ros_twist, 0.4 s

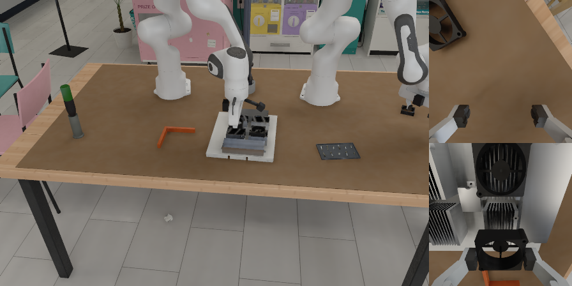R 457 -3 113, 0 0 -100, 100 -4 -1, 52. L 277 732 84, 0 0 -100, 72 70 1, 75. Camera 1746 107 939, -80 -12 -59, -13 99 -3

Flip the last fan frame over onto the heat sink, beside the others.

right_twist: {linear: {x: 0.000, y: 0.000, z: 0.000}, angular: {x: 0.00, y: 0.00, z: 0.00}}
right_gripper: {position: 0.044}
left_twist: {linear: {x: -0.198, y: 0.020, z: -0.011}, angular: {x: -0.01, y: 0.00, z: 0.66}}
left_gripper: {position: 0.075}
